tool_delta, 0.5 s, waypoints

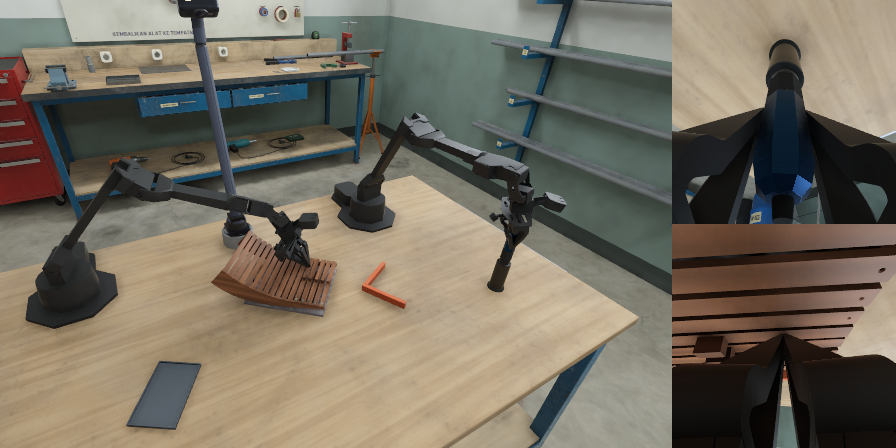R -54 703 866, 57 82 -10, 18 0 98, 0. L 502 590 844, 20 98 -3, 17 -1 99, 27. Camera 751, 2 54 84, 100 -4 0

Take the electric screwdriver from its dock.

R500500500500500500500 L495500469500501500495
